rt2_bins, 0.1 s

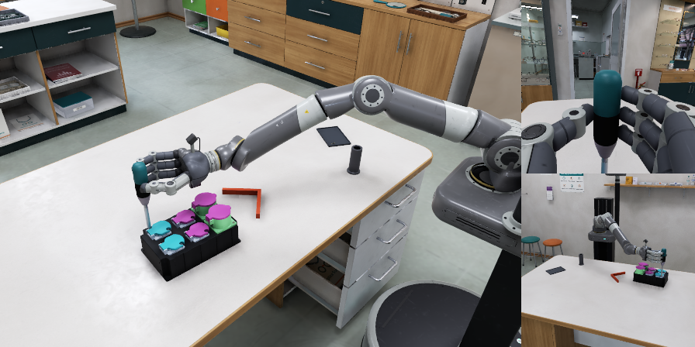R 714 706 241, 30 95 0, 95 -30 0, 30, tips 0 -29 175, 30 23 178, 0 24 177, -30 24 177. Base. Camera -129 1197 915, 55 -61 -57, -74 -67 1

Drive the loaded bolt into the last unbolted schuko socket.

0 128 128 128 128 128 128 230 128 128 128 128 128 128 128 128 128 128 128 128 128 128 128
